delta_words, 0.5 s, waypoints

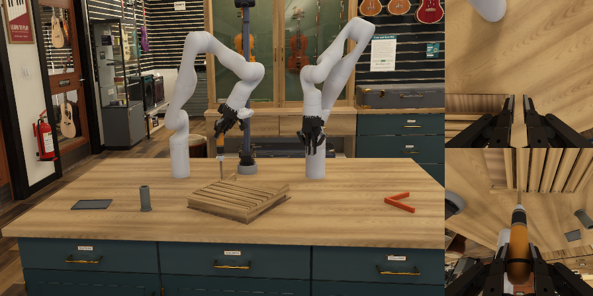R -22 364 1718, -42 84 34, -61 1 -79, 31. L 352 438 1673, -1 100 0, 79 1 -61, 14. Camera 633, -1 24 97, 100 4 0

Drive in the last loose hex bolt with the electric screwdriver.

R down 5 close 10 L right 0
